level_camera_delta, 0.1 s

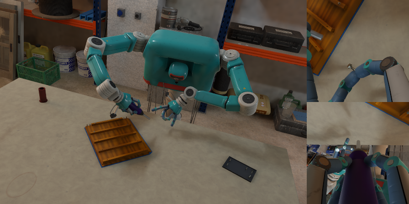R -11 722 1069, 61 69 39, -24 -31 92, 29, tips 0 -20 122, 21 0 122, 0 22 122, -21 0 122. L 148 829 1160, -64 76 -13, -21 0 98, 0, tips 0 4 111, 83 0 118, 0 -6 111, -83 0 118. Base. Camera 915, 6 53 85, 99 -12 0

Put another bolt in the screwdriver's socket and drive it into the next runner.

R509500486511500483485t501524486i465500476m506468479r530499481 L500500500500500500501t500498499i499500500m500506495r500500500 B500500500
